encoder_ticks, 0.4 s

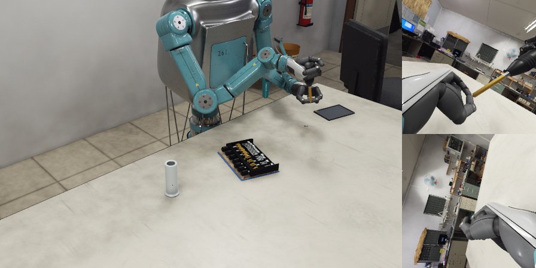R joints 37 -2 -47 111 -39 -63 164, 576 38 317, 73 62 28, 67 -61 -42, 0, tips 36 63 103, 20 34 72, 6 33 71. L joints 4 19 -31 120 -42 -33 126, 505 86 130, 66 -71 -26, -75 -63 -18, 0, tips 18 -41 105, 19 -53 108, 6 -45 63. Torso joints 261. Base. Camera 1350 -1232 823, -65 58 -48, 67 75 0
2467,2025,1509,3307,1603,1332,3913,0,36,63,103,20,34,72,6,33,71,2089,2265,1691,3409,1572,1676,3479,0,18,-41,105,19,-53,108,6,-45,63,261,0,0,2048

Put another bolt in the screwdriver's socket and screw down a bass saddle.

2468,2024,1510,3309,1607,1327,3909,0,34,65,101,22,44,57,6,44,57,2122,2316,1650,3416,1580,1644,3529,0,19,-48,101,20,-47,104,6,-45,63,261,0,0,2048
